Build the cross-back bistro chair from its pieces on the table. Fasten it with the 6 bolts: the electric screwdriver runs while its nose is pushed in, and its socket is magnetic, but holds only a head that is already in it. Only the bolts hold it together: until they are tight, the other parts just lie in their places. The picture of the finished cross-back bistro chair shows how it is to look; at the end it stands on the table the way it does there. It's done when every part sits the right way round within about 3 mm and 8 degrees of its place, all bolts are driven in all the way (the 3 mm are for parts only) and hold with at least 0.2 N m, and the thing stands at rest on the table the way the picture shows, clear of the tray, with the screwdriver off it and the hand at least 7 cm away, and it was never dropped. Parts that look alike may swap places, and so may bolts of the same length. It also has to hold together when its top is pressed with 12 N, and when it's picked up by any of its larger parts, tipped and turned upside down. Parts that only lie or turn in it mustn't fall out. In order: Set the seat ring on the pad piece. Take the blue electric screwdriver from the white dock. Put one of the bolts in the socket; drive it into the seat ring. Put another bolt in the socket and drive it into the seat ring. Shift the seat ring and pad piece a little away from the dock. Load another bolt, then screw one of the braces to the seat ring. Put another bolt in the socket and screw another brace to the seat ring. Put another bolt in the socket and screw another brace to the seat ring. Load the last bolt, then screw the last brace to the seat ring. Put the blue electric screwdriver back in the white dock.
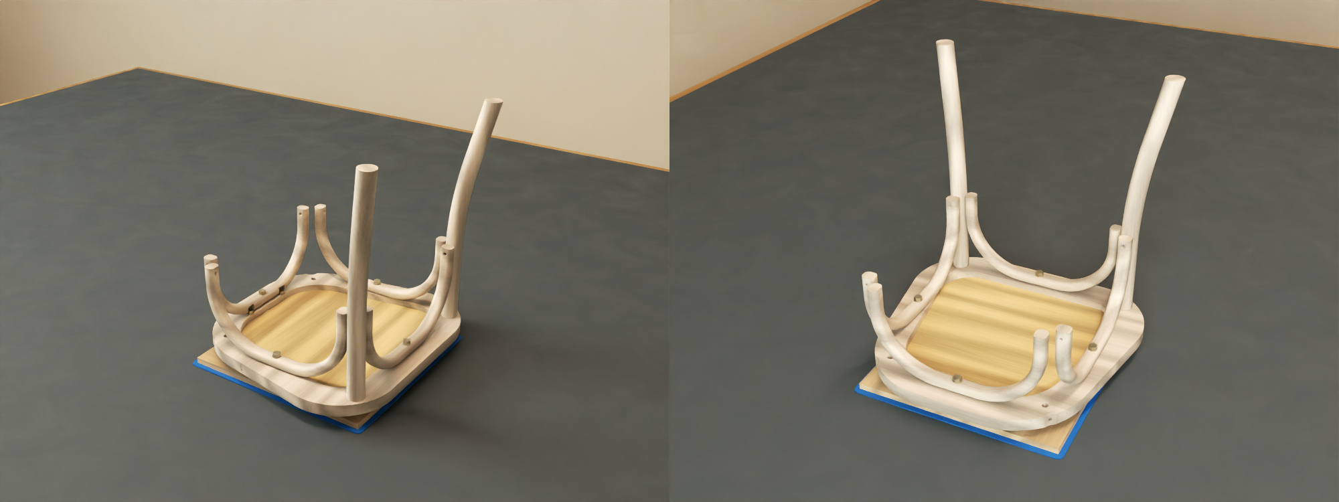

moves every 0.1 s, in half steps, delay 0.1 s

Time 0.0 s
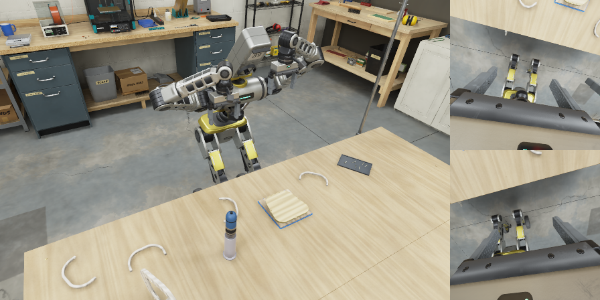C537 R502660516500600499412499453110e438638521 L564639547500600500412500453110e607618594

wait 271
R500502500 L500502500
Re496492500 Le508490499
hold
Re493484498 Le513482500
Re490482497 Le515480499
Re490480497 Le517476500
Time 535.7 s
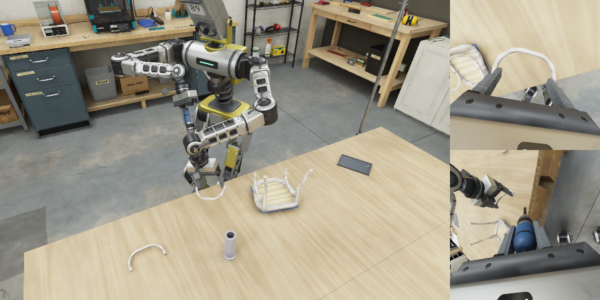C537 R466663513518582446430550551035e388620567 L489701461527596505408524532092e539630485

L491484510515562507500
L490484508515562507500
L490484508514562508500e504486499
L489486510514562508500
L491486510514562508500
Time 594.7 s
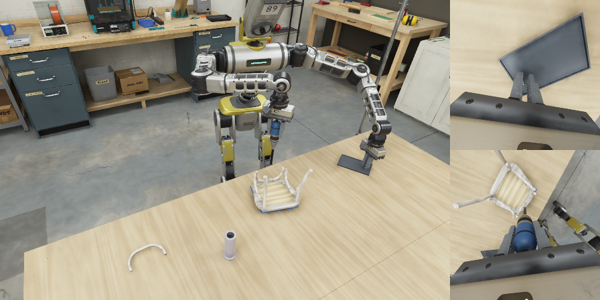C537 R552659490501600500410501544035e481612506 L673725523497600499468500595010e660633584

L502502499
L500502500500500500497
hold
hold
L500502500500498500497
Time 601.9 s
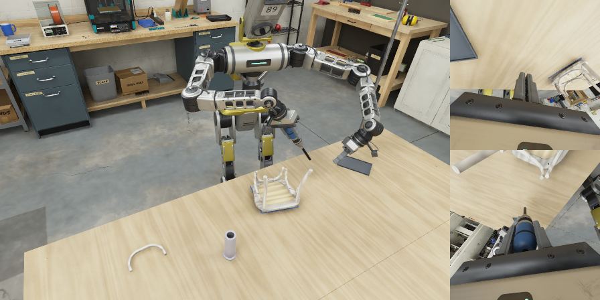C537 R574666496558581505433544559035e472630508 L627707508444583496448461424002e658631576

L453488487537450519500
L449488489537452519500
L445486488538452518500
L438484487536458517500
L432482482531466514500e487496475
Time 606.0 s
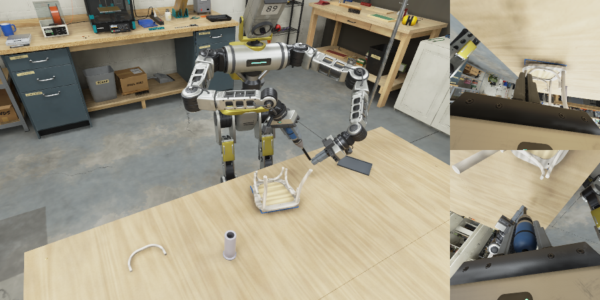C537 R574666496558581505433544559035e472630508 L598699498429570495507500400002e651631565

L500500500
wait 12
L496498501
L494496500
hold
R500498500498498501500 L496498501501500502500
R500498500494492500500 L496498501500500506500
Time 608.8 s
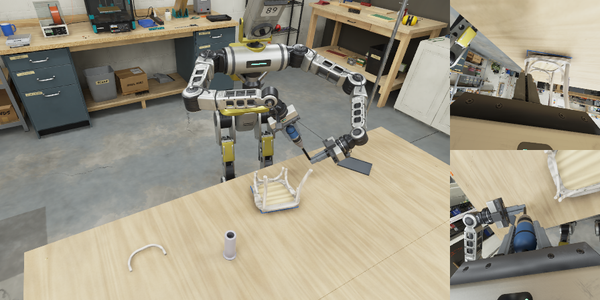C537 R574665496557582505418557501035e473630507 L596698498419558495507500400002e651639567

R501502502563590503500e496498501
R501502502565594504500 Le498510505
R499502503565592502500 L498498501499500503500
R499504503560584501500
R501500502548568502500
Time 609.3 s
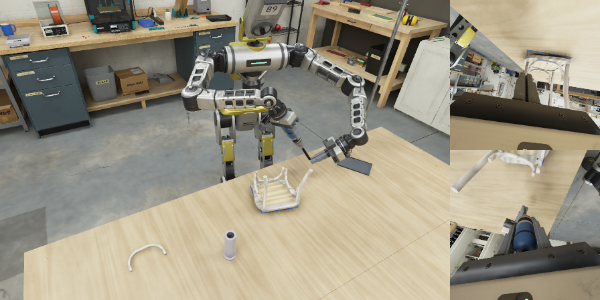C537 R574665496558581504453529583035e472630508 L596698498418558494507500400002e651641568

R501500504529540502500
R503498503504508500500
R503498501478470498500e502494499
R502498499460442496500
R501500497454432496500
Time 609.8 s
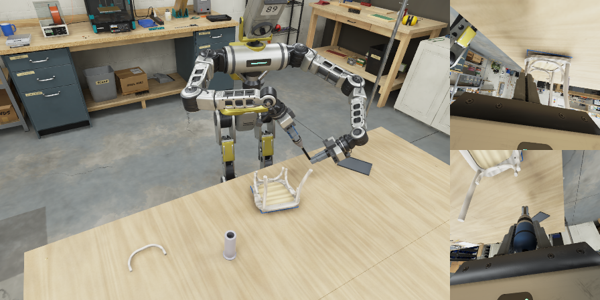C537 R574665497558581504473515595035e471630508 L596698498418557494507500400002e651641568

R502502499456438497500 L498498501
R502500499465452498500
R502500499476466498500
hold
R502500499497496499500
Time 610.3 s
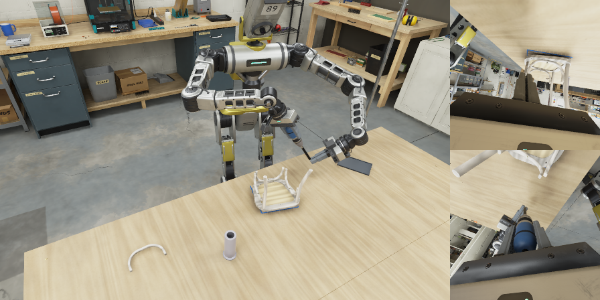C537 R574665496558581505434544561035e472630508 L596698498418557494507500400002e651640568

hold
hold
hold
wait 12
R500502500496494500500
R502502499489486500500 L500500500
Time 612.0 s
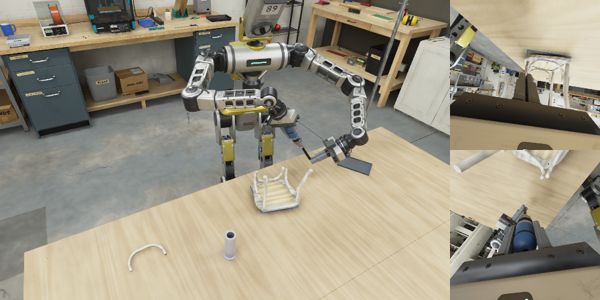C537 R574665496558581505432545558035e472630508 L596698498418557494507500400002e651640568

R502502499476466498500
R502500499461446497500
R500500500454436498500e501494497
R501500502454436498500
R500500500467452497500
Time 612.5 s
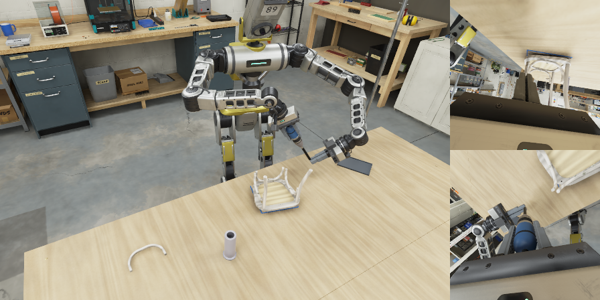C537 R574665496557582505418556510035e473630507 L596698498418557494507500400002e651641568

R500498500482474498500
R500498500509512501500
R500500500533548503500
R500500500552574502500
R498498501561588503500e494496502 L498500501
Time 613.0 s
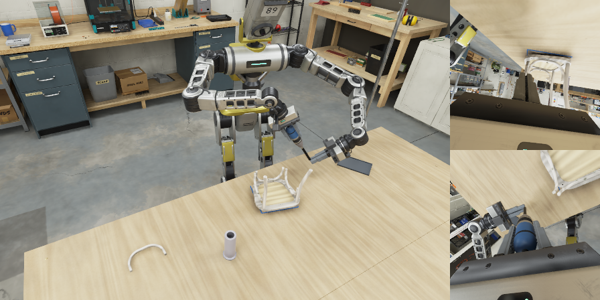C537 R574665496557582505419555518035e473630507 L596698498418557494507500400002e651641568

R498498501563592503500
R499498503563592503500
R498500501560586501500e494500500
R500498500554576502500
R500498500537552501500 L500498500
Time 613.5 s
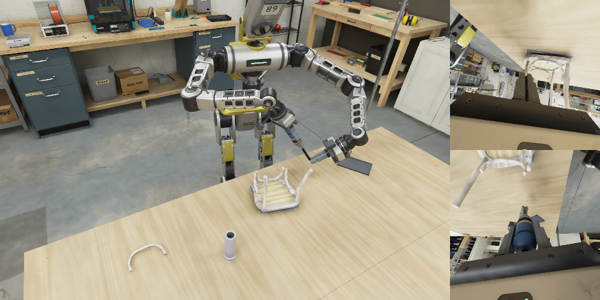C537 R574666496558581504467519592035e471630508 L596698498418557494507500400002e650641568

hold
R500498500487484499500 L498498501
R500498500465452498500
R500498500454436498500
R502500499454434496500 L500498500
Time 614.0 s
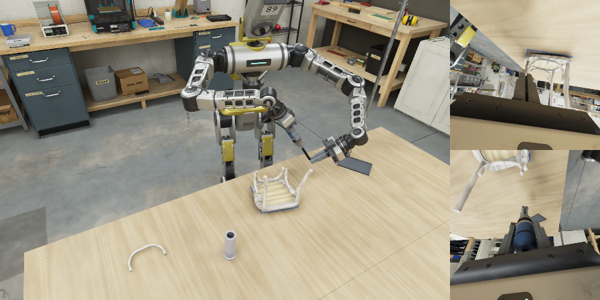C537 R574665497558581504461523589035e471630508 L596698498418557494507500400002e651641568

R502498499463444497500
R502498499471460498500
R501498502484478497500 L498498501
hold
hold
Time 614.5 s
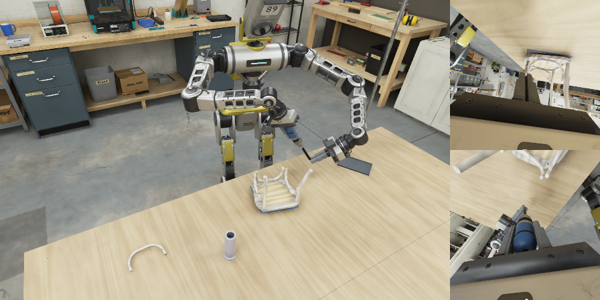C537 R574665497558581505433544559035e472630508 L596698498418557494507500400002e651641568

R502500499500500500500
hold
hold
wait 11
L497500499500500500515
L499500498500500500510
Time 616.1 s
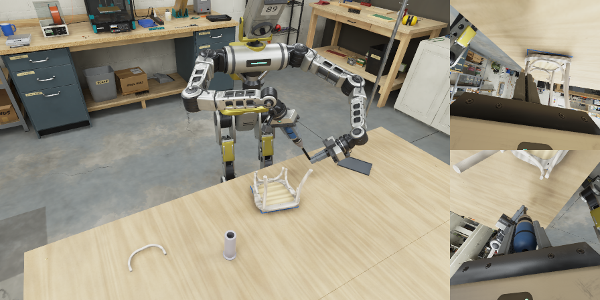C537 R574665496558582505432544559035e472630508 L596698498418557494507500400002e651641568

L502502499
L509504501
L513502501
L524494502
L533488503
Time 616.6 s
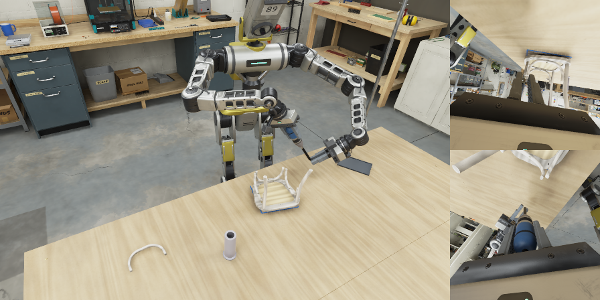C537 R574665496558581505433544559035e472630508 L597698498418557494507500400012e651641568

L530488502
L520492501
hold
hold
hold
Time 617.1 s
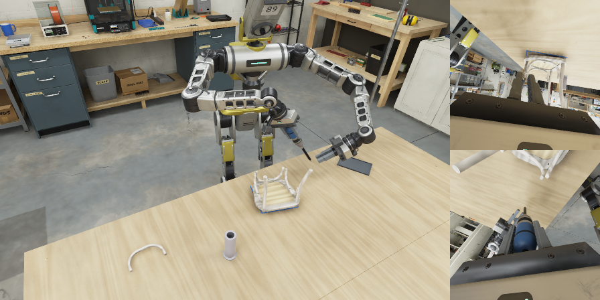C537 R574665496558581505433544559035e472630508 L603696498418557494507500400012e652640569

hold
hold
L500500500
hold
hold
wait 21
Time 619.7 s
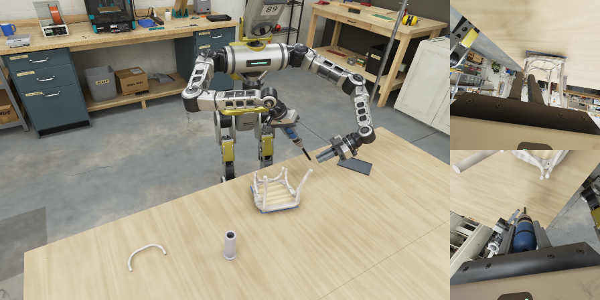C537 R574665496558581505433544559035e472630508 L603696498418557494507500400012e652640569

hold
hold
hold
hold
hold
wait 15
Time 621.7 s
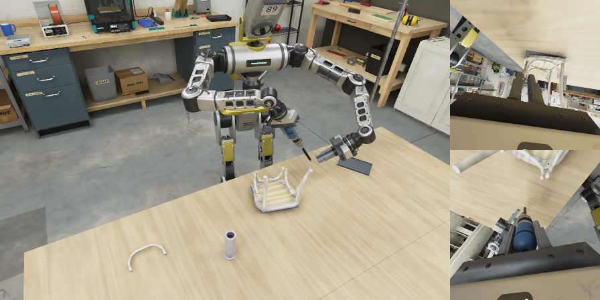C537 R574665496558581505433544559035e472630508 L603696498418557494507500400012e652640569

hold
hold
hold
hold
hold
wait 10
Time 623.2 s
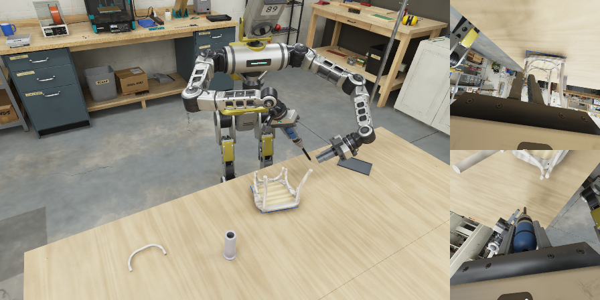C537 R574665496558581505433544559035e472630508 L603696498418557494507500400012e652640569

hold
hold
hold
hold
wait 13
R498494501 L500496500
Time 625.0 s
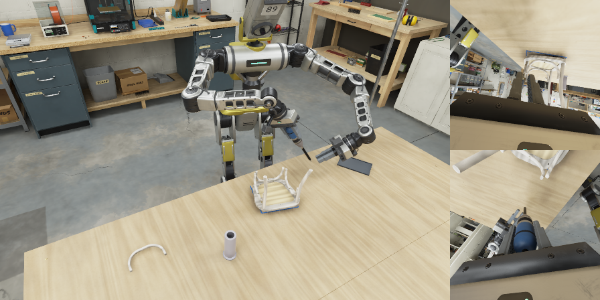C537 R574665496558581505433544559035e472630508 L603696498418557494507500400012e652640569

R494484500e493486498 L503484501501500497500
R485470501 L504472511500500489540e517468513
R472456500 L501470538501500468540
R464450500 L500476564503500450540
R468462499 L498488582503500444540
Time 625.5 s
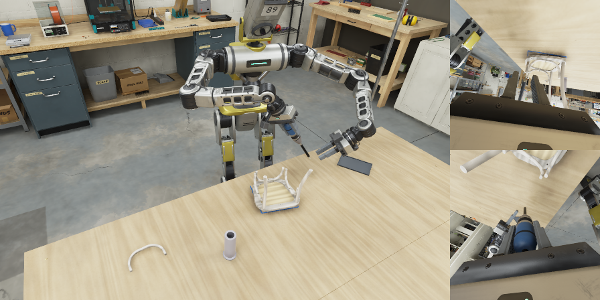C537 R571660496558581505433544559035e469627508 L604691502425566495507500400042e656633573

R478474498 L497494580502500448531
L495494562503500467500
L494494541
R500500500 L497498520
hold
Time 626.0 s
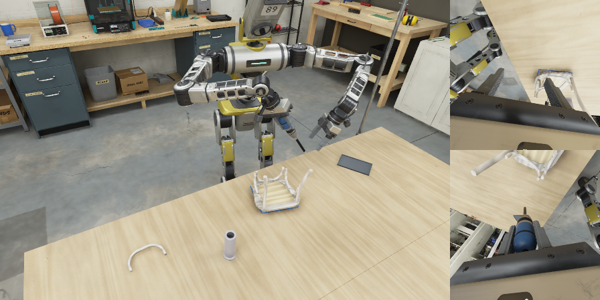C537 R566654496558581505433544559035e465624508 L602689519453588496507500400083e661622583

hold
hold
hold
L498500501499500498500 B500500499
R496498500 L497500497 B500500494
R489498498500504500500 L491498493500502500500 B500500487
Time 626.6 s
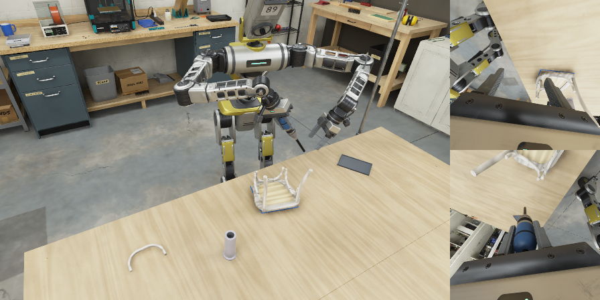C537 R566654496558581505433544559035e465624508 L602689520453588497507500400083e661622583

R479498495500506500500 L485498488500506500500 B500500478
R474498493499506498500 L478500487500508500500 B500500469
R470498494499506498500 L475500484500508500500 B500500460
R469498497502508499500 L474500486500508500500 B500500453
R471496498502508499500 L476500487500506500500e483494472 B500500447
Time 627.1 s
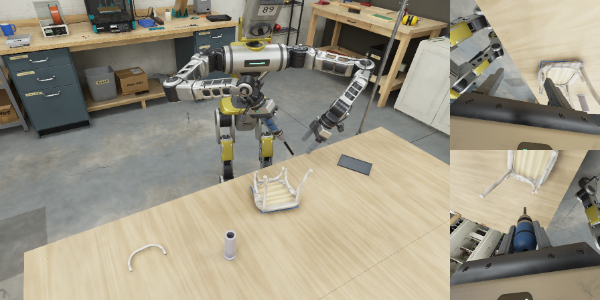C537 R550654493558581496442545568035e451625517 L589688511453588503493500400083e656623566

R474498499500506500500 L477500489500506500500 B500500440
R475498501500506500500 L478500491500506500500 B500500434
R475498503500506500500 L478500493500506500500 B500500429
R480498503500504500500 L482498496 B500500425
R484498504500504500500 L484498497500504500500 B500500422
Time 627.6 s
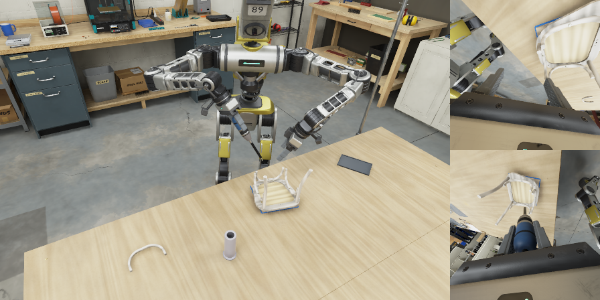C537 R516654493555581480464544582035e428625543 L559689499456588517464500407083e638622533

R486498503500504500500 L489500498500504500500 B500500420
R488498502 L489500500 B500500418
R492498503500502500500 L492500501498502501500 B500500417
R497498503 L496500500 B500500418
B500500419
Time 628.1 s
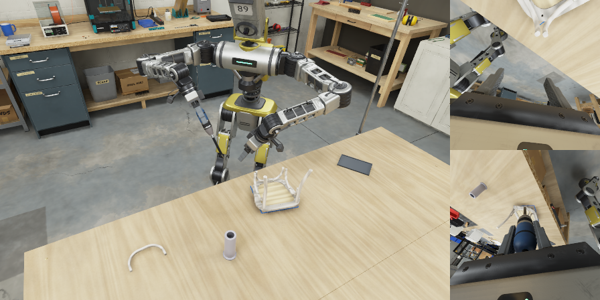C537 R480654505545582463493544590035e412625581 L522688497464588530435500424083e608623504

R503498501 L502500499 B500500421
R506498498 L506500500500498500500 B500500424
R509498495498498501500 L510500498 B500500429
R510498492498496501500 L513500495500496500500 B500500433
R511498490499496498500 L515500494500496500500 B500500439
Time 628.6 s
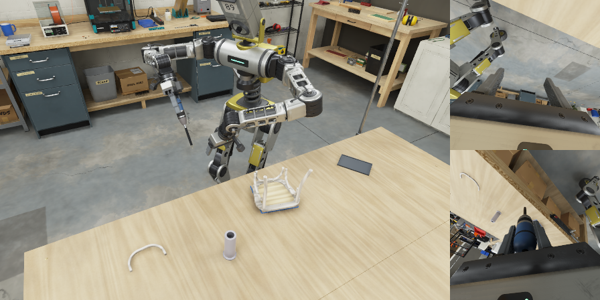C537 R454654524532582452519544588035e410625616 L492688504474588539416500445083e576623487

R512498487499496498500 L515500494500496500500 B500500445
R513498484500494500500 L518500491500494500500 B500500452
R515498482500494500500 L519500489500494500500 B500500459
R516498479500494500500 L521500488500494500500 B500500467
R517498477500492500500 L522500485500494500500 B500500476
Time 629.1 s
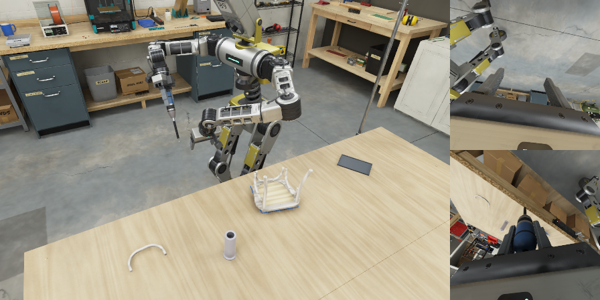C537 R442654538525581448532544584035e415625636 L477689512480588542409500458083e557622481

R519498476500492500500 L526500484500492500500 B500500484
R519498476498494501500 L526500484500492500500
R519498476498494501500 L524500485500492500500
R514498480500494500500e502492478 L521498488500494500500
R509498488500496500500 L512500493
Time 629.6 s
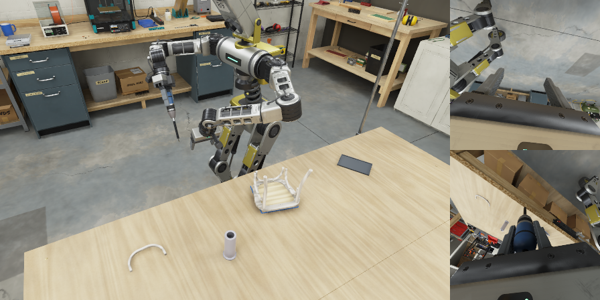C537 R443654536525581448531545584035e417625634 L479689511480588542410500457083e559622480

R505496496 L506500498
hold
hold
hold
R500498500
hold
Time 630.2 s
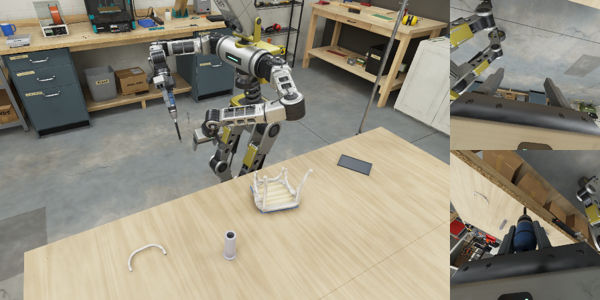C537 R445654534526581448529544585035e417624632 L481689510479588542410500456083e561621480

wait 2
B505500500
B515500499
R496500501 B528500498
L496502500 B541500498
B551500498
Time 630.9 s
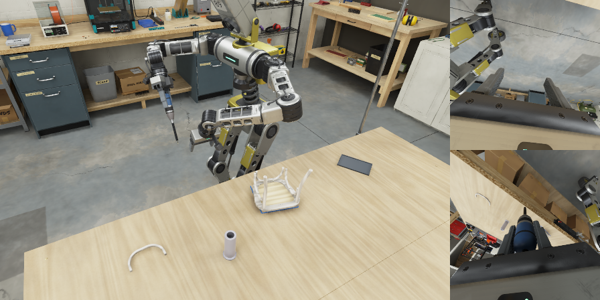C537 R440654531526581448529545585035e412624629 L476688507479589542410500456083e556621476

B557500497
R498498501 L497502499 B562500497
L498500501500502500500 B564500497
B563500497
B559499497
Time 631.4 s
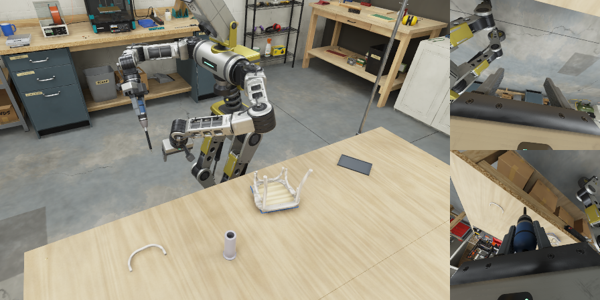C537 R414654514526581448530544584035e388624612 L449688489480589542410500457083e529621457

B553499497
B545500497
B534500498
R504498499 L504500499 B522500499
R504496500 L504498500500498500500 B509500500
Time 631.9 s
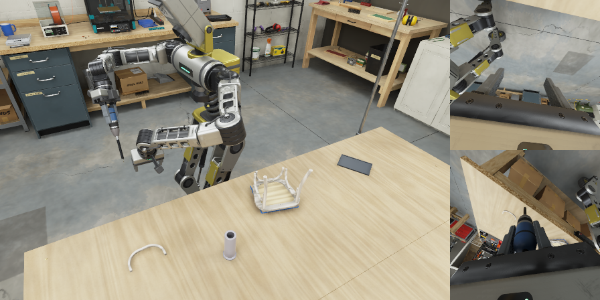C537 R391654499525582448531544584035e366624598 L426689474481588542409500458083e506621442

R504496500 L504498500
L504498500 B499500500
B501500500
B503500500
B504500500
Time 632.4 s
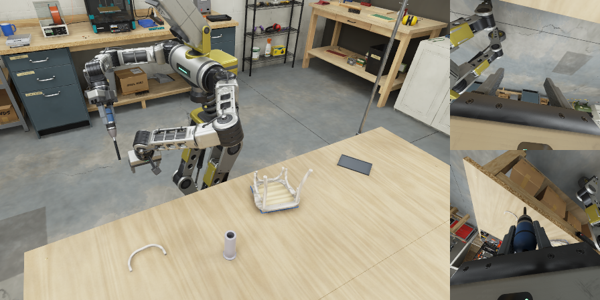C537 R389654498525581448531544584035e364624596 L425688473480588542409500458083e505621440

B504500499
B504500499
B505500500
B506500500
B506500500
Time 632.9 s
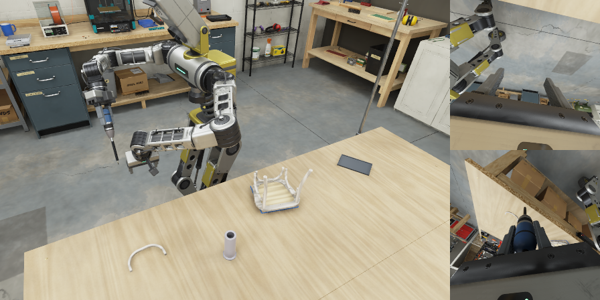C537 R387654496525581448531544584035e362624595 L423688471480588542409500458083e503621439

B506500500
B507500500
B507500499
B508500499
B508500500
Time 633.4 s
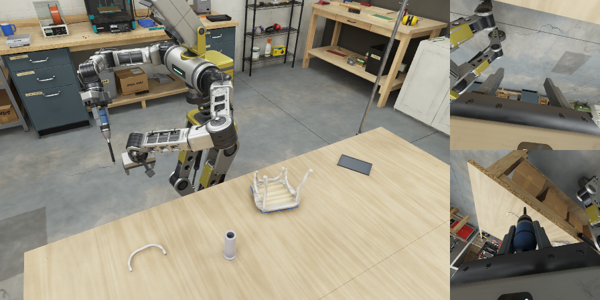C537 R384654494525581448531544584035e360624593 L420689469481588542409500458083e500621437

B509500500
B509500499
B509500499
B509500500
B510500500
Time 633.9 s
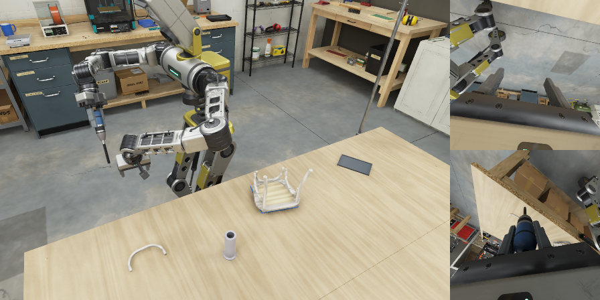C537 R380654492525581448532544584035e356624591 L416689467481588542409500458083e495621434

B511500499
B511500499
B511500500
B510500500
B511500499
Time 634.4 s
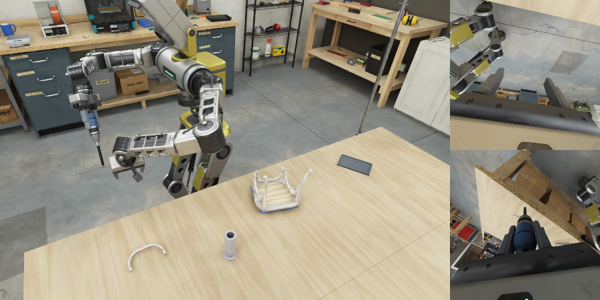C537 R376654489525581448532544584035e351624587 L411688463481588542409500458083e491621431

B511500499
B511500499
B511500500
B511500500
B511500499
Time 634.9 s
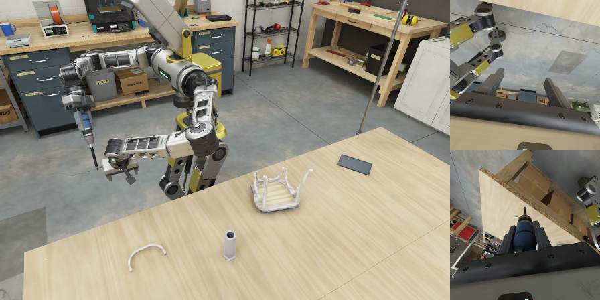C537 R371654486525581447532544584035e346624584 L406688460481588542409500458083e485621427

B511500499
B511500500
B510500500
B510500499
R501498502 B510500499
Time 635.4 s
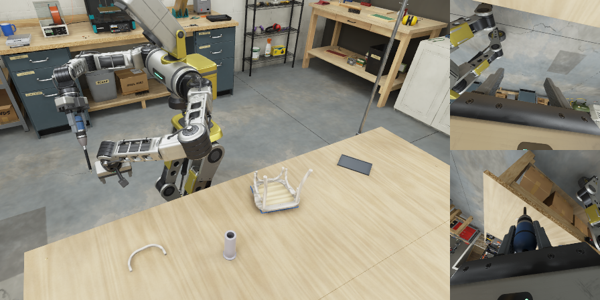C537 R366654482525581447532544584035e342624581 L401689457481588543409500459083e480621424

B510500499
R500498500 B510500500
B509500500
B509500500
B508500499
